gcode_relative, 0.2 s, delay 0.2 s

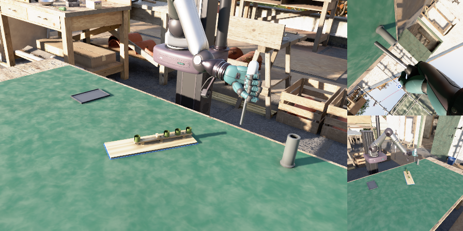R 428 567 238, 66 75 -3, -74 64 -18, 0, tips 35 65 102, 20 39 67, 6 37 67, -9 32 64, -22 31 61. Base. Camera 1290 919 604, -71 -54 -44, -62 78 5

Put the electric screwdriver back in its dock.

G91 G1 X-19.3 Y35.7 Z3.0 A0.0 B0.9 C2.0 S0.0
